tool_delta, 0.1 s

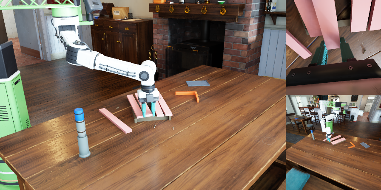R 10 568 1203, 0 100 0, 98 0 20, 34. Base. Camera 625, -1 36 93, 100 3 0

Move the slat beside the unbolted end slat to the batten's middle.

R497496470500501500466 B500500500
